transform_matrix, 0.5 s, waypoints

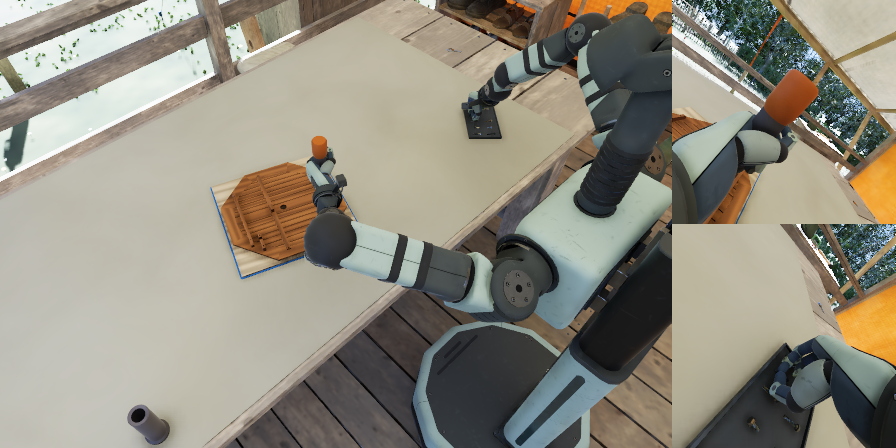R 561 -403 0, 0 0 -100, 81 -59 0, 0, tips 15 33 90, 16 44 91, 6 37 54, -8 36 49. L 576 149 204, 32 -95 3, -95 -32 -1, 0, tips 30 -55 86, 17 -31 59, 5 -30 58, -8 -27 53. Base. Camera -72 676 994, 48 -39 -79, -66 -75 -4
right matrix: 0.591 0.807 0.003 0.561 0.807 -0.591 0.000 -0.403 0.001 0.002 -1.000 0.000; gripper: 0.000; thumb: 0.015 0.033 0.090; index: 0.016 0.044 0.091; middle: 0.006 0.037 0.054; ring: -0.008 0.036 0.049
left matrix: -0.022 -0.948 0.318 0.576 0.025 -0.319 -0.947 0.149 0.999 -0.013 0.031 0.204; gripper: 0.000; thumb: 0.030 -0.055 0.086; index: 0.017 -0.031 0.059; middle: 0.005 -0.030 0.058; ring: -0.008 -0.027 0.053
base: 0.000 0.000 0.000

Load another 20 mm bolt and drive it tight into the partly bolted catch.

right matrix: 0.590 0.807 0.003 0.561 0.807 -0.590 0.000 -0.404 0.002 0.002 -1.000 0.006; thumb: 0.015 0.034 0.090; index: 0.017 0.041 0.090; middle: 0.006 0.037 0.055; ring: -0.008 0.035 0.049
left matrix: -0.021 -0.948 0.319 0.576 0.021 -0.319 -0.947 0.148 1.000 -0.013 0.027 0.205; gripper: 0.001; thumb: 0.028 -0.058 0.083; index: 0.019 -0.039 0.047; middle: 0.005 -0.039 0.046; ring: -0.009 -0.038 0.045
